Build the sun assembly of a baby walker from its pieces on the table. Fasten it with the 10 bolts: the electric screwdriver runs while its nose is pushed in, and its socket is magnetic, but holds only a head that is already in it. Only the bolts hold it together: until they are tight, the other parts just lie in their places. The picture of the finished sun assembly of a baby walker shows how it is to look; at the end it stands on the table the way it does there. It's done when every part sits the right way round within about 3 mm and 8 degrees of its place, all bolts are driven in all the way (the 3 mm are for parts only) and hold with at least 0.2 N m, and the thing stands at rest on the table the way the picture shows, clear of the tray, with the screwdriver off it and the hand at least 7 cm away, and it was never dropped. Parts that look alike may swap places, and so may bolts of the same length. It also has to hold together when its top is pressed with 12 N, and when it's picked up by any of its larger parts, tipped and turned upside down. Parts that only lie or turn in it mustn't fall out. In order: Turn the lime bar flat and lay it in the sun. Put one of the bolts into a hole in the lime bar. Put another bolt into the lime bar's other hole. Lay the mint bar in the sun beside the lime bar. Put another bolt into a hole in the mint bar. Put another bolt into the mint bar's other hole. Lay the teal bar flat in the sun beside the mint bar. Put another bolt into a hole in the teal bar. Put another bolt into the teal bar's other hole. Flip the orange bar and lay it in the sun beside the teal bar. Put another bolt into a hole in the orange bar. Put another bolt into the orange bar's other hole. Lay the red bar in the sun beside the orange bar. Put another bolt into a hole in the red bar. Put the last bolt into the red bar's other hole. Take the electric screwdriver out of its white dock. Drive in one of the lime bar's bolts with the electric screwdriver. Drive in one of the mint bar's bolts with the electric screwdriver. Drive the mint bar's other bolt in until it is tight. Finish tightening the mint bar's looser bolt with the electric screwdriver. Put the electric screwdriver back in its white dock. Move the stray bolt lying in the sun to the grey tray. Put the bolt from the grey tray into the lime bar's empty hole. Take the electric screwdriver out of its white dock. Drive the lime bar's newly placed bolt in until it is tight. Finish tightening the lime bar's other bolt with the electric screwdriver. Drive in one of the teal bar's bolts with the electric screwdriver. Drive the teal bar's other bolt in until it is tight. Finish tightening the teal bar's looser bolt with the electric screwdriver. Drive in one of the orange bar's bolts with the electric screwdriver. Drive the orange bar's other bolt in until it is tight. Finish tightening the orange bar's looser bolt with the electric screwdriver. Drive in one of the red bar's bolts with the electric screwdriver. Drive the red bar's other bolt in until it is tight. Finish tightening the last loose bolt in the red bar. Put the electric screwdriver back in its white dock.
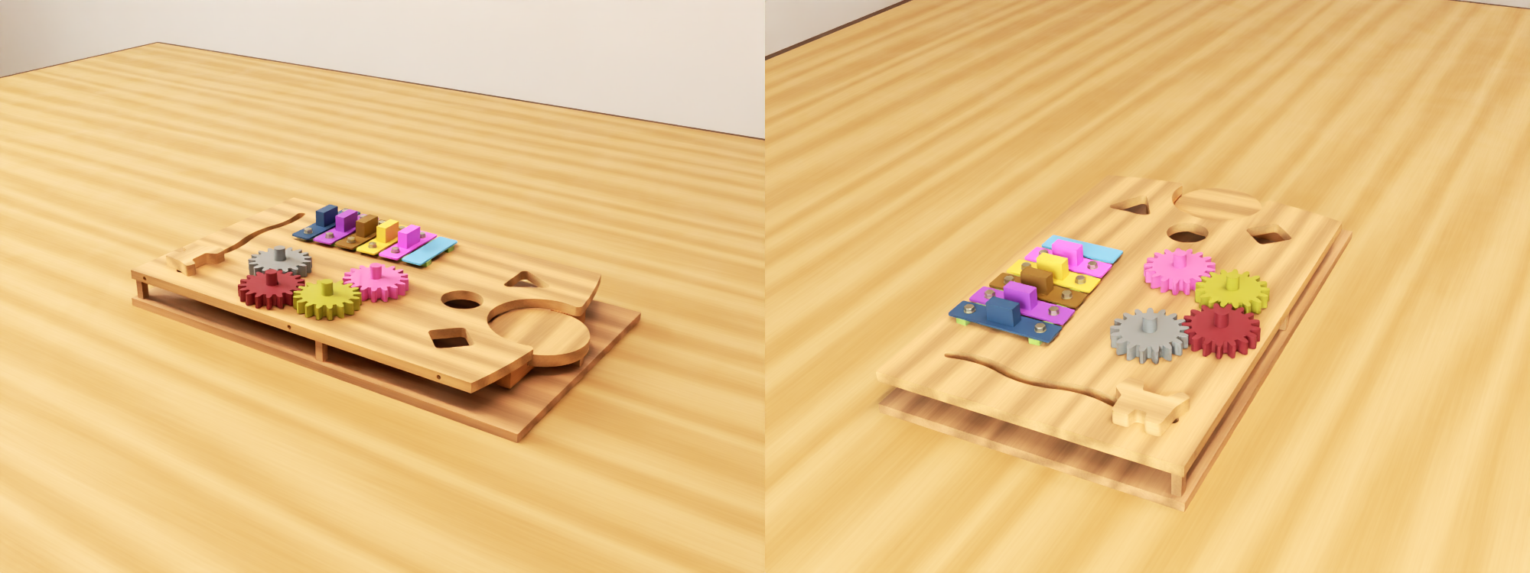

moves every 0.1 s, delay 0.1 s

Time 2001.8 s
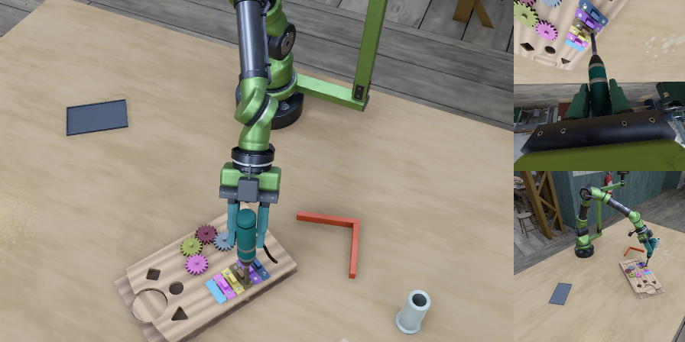C550 R493698377492582443599500486037e494618480

hold
hold
hold
hold
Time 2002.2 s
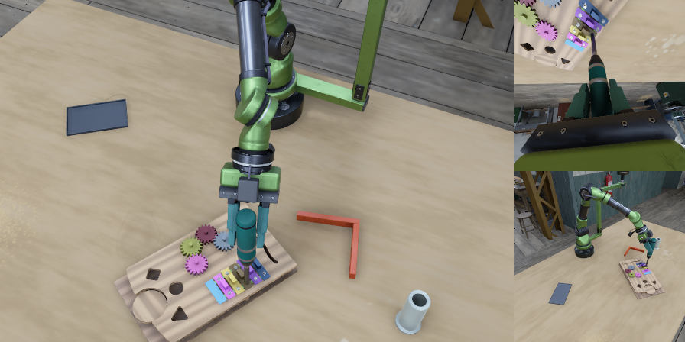C550 R493698377492582443599500486037e494618480

hold
hold
hold
hold
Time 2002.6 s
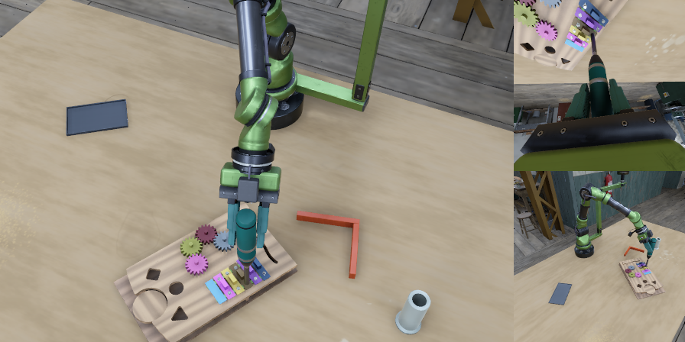C550 R493698377492582443599500486037e494618480

hold
hold
hold
hold
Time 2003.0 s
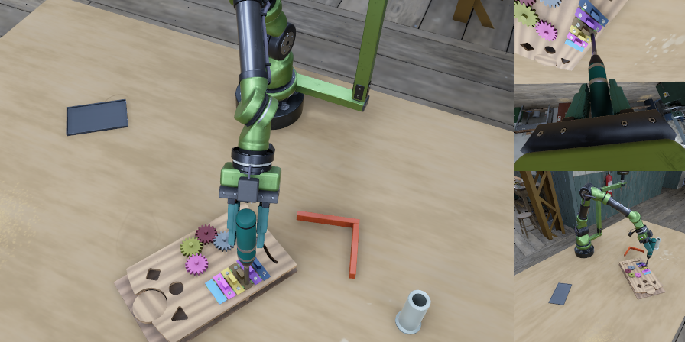C550 R493698377492582443599500486037e494618480

hold
hold
hold
R500502500
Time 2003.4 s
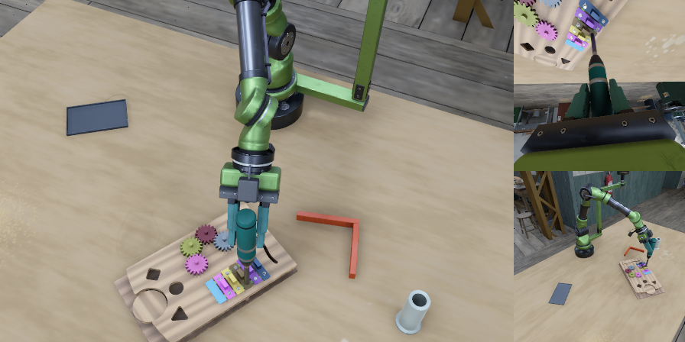C550 R493698377492582443599500486037e494618480

R498504500
R498505500
R498505501
R499505501
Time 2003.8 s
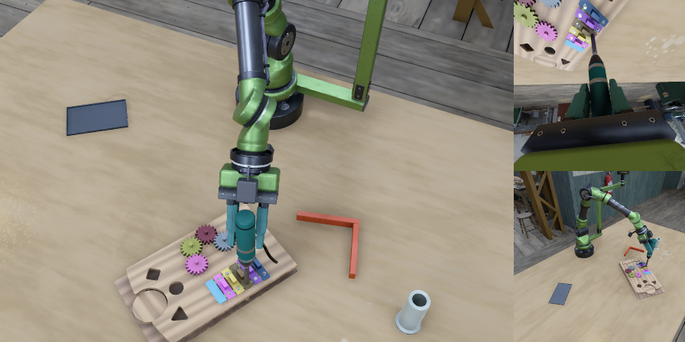C550 R492699377493582444599499486037e494618480

R499505501
R500505501
R500506501
hold
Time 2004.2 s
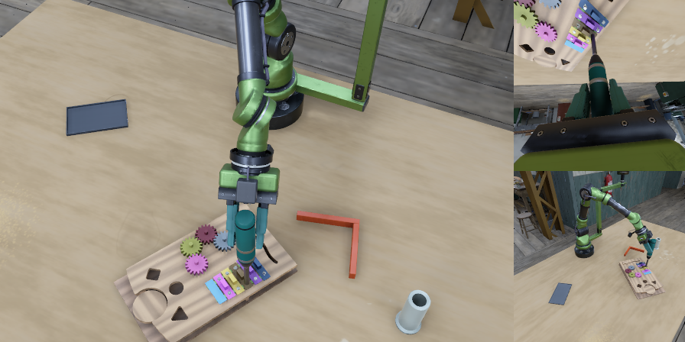C550 R492699377493582443599499486037e494618480

R499506501
hold
R499506501
R499506501
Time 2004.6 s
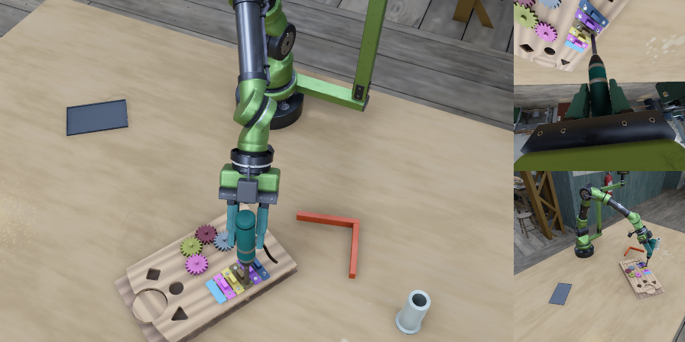C550 R493699377492582443599500486037e494618480

hold
R498505501
R498502500
R499500500
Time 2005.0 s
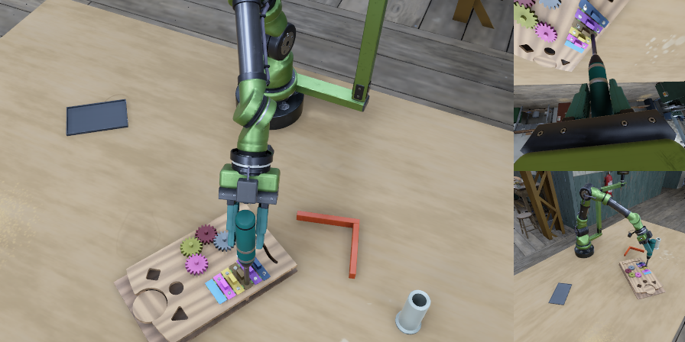C550 R492699377493582443599499486037e494618480

R499500499
R499500499
hold
hold
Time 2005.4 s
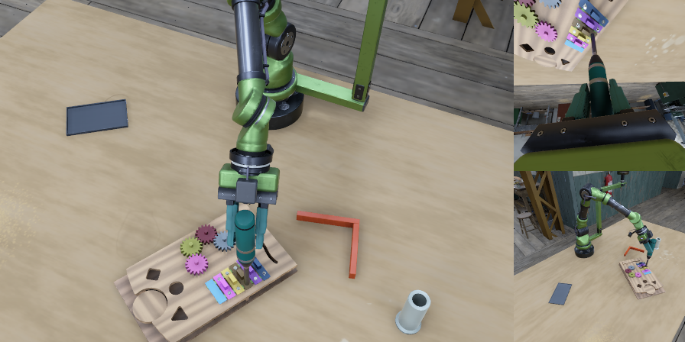C550 R492699376493582444599499486037e494618479

hold
hold
hold
hold
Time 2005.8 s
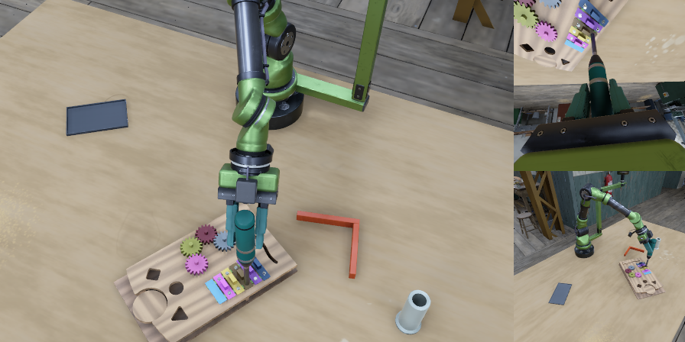C550 R492699376493582444599499486037e494618479

hold
hold
hold
hold
